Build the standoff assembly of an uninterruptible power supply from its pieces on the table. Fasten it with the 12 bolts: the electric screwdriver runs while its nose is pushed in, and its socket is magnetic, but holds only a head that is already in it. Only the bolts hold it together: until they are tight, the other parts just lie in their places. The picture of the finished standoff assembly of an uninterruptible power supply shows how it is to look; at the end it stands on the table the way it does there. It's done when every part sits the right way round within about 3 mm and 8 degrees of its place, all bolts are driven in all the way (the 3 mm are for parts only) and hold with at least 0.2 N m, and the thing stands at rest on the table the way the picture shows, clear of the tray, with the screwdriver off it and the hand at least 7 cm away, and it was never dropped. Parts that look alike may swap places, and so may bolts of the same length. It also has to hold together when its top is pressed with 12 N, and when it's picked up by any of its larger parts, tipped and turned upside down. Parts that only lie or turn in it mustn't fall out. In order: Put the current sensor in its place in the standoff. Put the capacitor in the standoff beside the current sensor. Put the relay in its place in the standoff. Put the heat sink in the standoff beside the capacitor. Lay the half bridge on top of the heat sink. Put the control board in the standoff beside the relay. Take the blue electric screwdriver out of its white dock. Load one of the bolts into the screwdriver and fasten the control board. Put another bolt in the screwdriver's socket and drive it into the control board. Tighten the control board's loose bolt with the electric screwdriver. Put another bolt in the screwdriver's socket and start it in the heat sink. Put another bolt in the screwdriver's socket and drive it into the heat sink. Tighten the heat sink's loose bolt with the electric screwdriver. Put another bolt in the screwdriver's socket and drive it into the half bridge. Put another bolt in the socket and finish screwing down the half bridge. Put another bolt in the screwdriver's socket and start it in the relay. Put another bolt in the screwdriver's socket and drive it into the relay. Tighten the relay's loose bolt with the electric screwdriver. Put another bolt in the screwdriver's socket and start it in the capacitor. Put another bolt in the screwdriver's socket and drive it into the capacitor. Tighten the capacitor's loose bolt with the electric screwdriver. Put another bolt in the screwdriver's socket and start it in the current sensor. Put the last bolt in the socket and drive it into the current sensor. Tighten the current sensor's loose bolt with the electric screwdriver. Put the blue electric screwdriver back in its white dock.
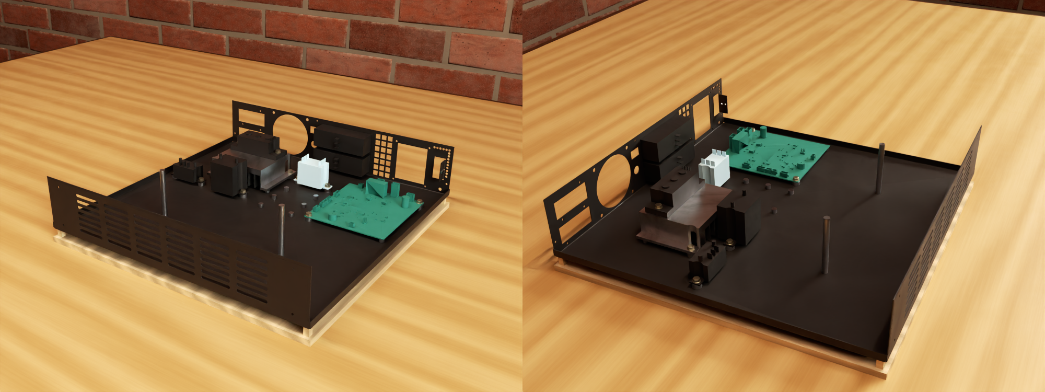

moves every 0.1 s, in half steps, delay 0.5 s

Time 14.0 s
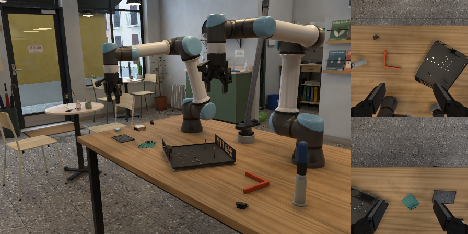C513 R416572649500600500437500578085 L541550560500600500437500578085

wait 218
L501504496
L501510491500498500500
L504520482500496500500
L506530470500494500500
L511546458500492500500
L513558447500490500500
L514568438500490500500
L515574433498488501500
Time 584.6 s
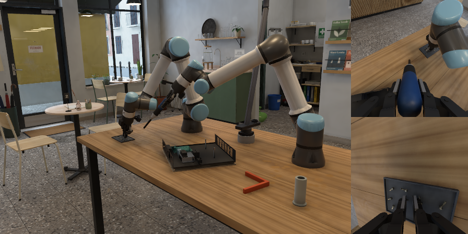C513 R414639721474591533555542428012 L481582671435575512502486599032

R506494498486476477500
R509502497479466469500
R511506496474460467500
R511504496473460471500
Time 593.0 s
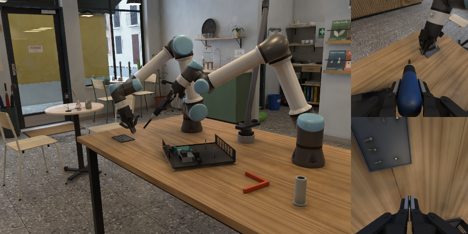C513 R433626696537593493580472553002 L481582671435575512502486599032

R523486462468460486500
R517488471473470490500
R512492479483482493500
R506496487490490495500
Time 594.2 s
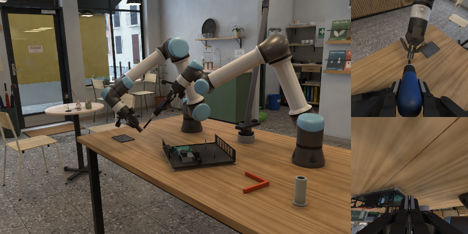C513 R445618677565575488518500598002 L481582671435575512502486599032

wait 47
L497502503
L493506505
L491508503
L492504503
L496504499
hold
hold
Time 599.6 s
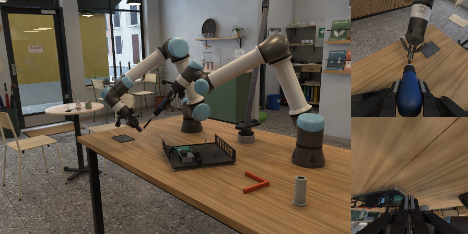C513 R445618677565575488519500598002 L480582671435575512502486599032

L502502499
L501500502
L499500504
L497498503
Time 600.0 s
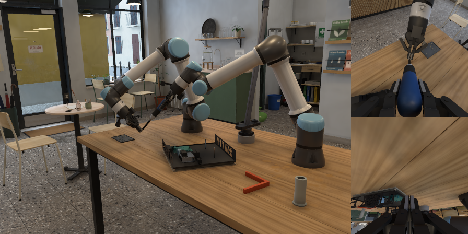C513 R445618677564575488518500598002 L479584671435575512502486599032

L496498499
hold
L499500498
L500502500
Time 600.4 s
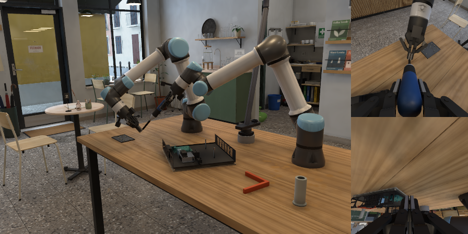C513 R445618677564576488519500598002 L479584671434575512502486599032

hold
hold
hold
hold
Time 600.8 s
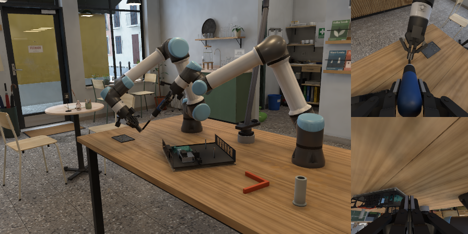C513 R445618677564576488519500598002 L479584671435575512502486599032

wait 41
L496502501
L494504502
L494506502
L494506500
L494506500
hold
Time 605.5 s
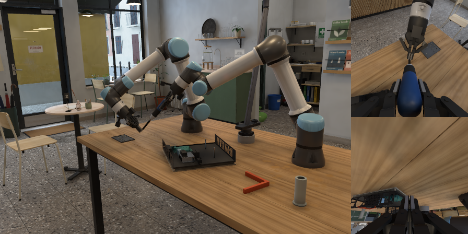C513 R445618677564576488518500598002 L479584671435575512502486599032

L496506501
L496504501
hold
L500500500
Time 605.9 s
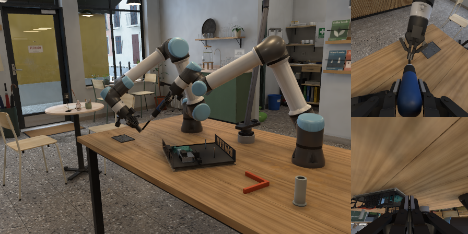C513 R444619677564576488519500598002 L478584672435575512502486599032

hold
L500500500
hold
hold
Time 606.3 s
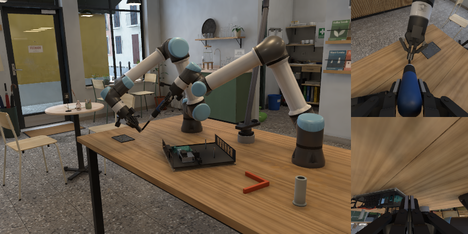C513 R444619677564576488518500598002 L478585672435575511502486599032

hold
hold
hold
hold
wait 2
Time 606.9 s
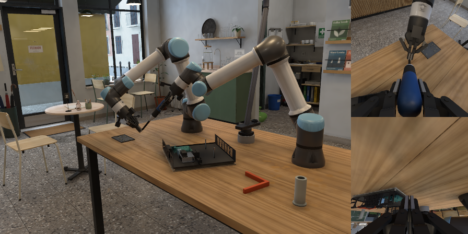C513 R444618677564576488518500598001 L478584672434575512502486599032

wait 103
L498500501
R502500499499500498514
R502500499500500500506 L500500500
hold
hold
L500496500
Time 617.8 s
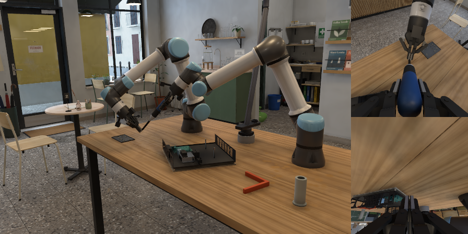C513 R444618677564576488518500598001 L478584672435575512502486599032

R498498501 L502494499
R496494501 L504492499
R491490505498498501500 L509488497499500498500
R484488510496492501500 L515486495498500494500
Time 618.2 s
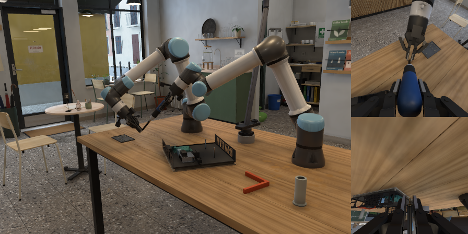C513 R445618677564576488518500598012 L478585672435575512502486599032

R477490514492484503500 L521484486497500486500
R474494522487474505500 L524488477496500478500
R472500529481464507500 L525492468494500466500
R471508533477454508500 L528500460490500455500
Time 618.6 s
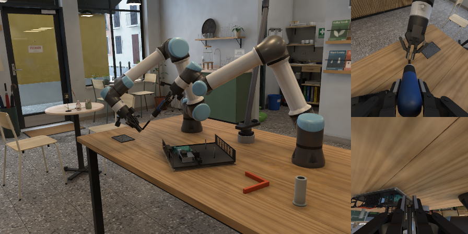C513 R444618678564576488518500598012 L479584671435575512502486599032

R471512538477448508500 L530506460491500450500
R472512540477446508500 L528512460491500450500
R472514542477446506500 L523518464490500455500
R472514542476446504500 L519520470492500465500
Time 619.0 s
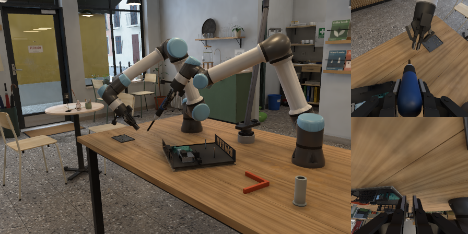C513 R439616682563577491503509600012 L483582668446584510500489599032

R472512542477444502500 L512520479494500477500
R472512540478444499500 L506518487497500486500
R472514540478444499500 L502516495
R472514540480444498500 L500510500499500498500
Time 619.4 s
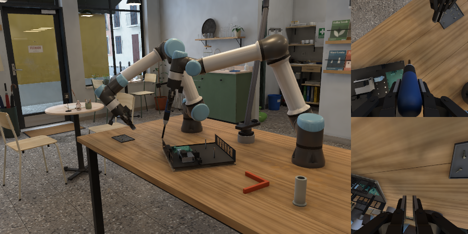C513 R433618690560580501464526590012 L490584659480598503497496600032

R472514540480442497500
R472514540480444492500
R472512542480444492500
R472512540482444491500
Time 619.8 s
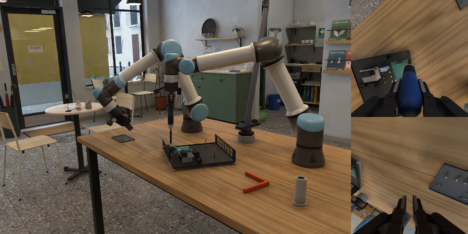C513 R426621699558581511432540561012 L492588655496600500497500600032

R471512538481444490500
R473514539483446487500
R473514539485446486500 L500498500
R475516536486450486500
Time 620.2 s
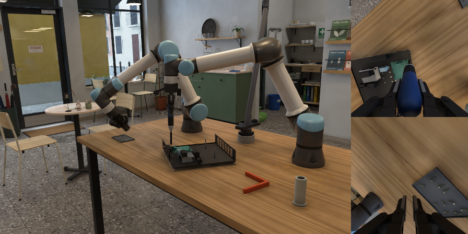C513 R420624708554581522416550520012 L492589655497600500497500600032

R479518531487458488500
R483522525490466489500
R489522517495476493500
R494522508499486496500
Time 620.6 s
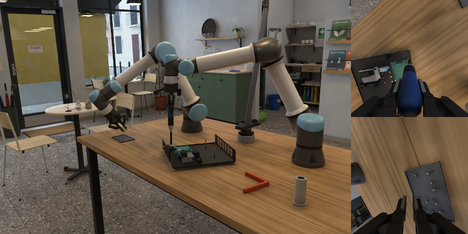C513 R414627717550581533422558477012 L492589655497600500497500600032

R497516503
R498512501
hold
hold
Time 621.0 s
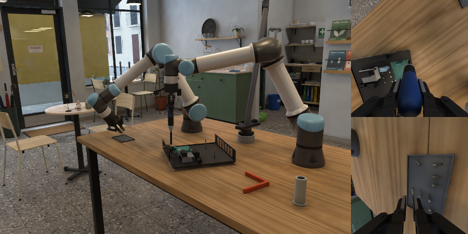C513 R409632724547579540439561450012 L492589655497600500497500600032

hold
R500500500
hold
hold
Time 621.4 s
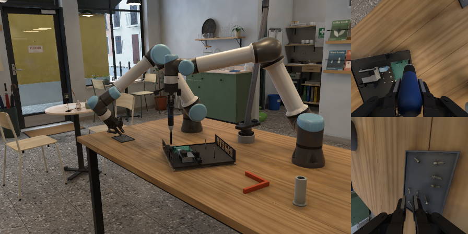C513 R408635724546579541441562448012 L492589655497600500497500600032

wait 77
L499498498
L502500495
L503500490
L502500493
L501502497
L500504500
hold
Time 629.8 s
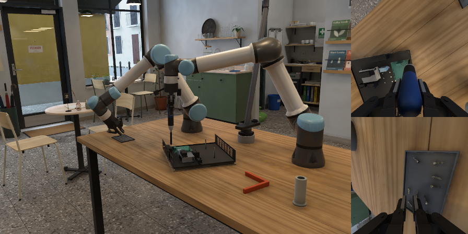C513 R408635724546579541441562448012 L492589655497600500497500600032

L500502500
L501502502
L501504502
L500502500
